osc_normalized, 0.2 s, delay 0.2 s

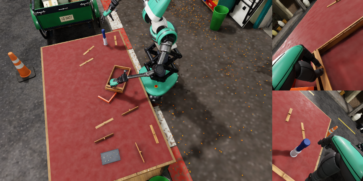R 507 -354 275, 0 0 -100, 100 0 0, 96, tips 15 -12 123, 21 106 124, 4 106 125, -13 107 122, -28 104 102. L 647 352 48, 9 -6 -99, -84 53 -11, 0, tips 16 -37 125, 16 -55 126, 6 -44 65, -10 -43 57, -22 -41 52. Base. Camera 761 1476 1579, -16 -54 -83, -95 31 -2

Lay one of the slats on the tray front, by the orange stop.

[0.000, 0.000, 0.000, 0.000, 0.000, 0.000, -1.00, 0.000, 0.000, 0.000, 0.000, 0.000, 0.000, 0.000, 0.000, 0.000, 0.000, 0.000, 0.000, 0.000, 0.000, 0.000, -0.005, 0.007, -0.005, -0.001, 0.017, 0.003, 1.00, 0.000, 0.000, 0.000, 0.000, 0.000, 0.000, 0.000, 0.000, 0.000, 0.000, 0.000, 0.000, 0.000, 0.000, 0.000, 0.000, 0.000, 0.000]
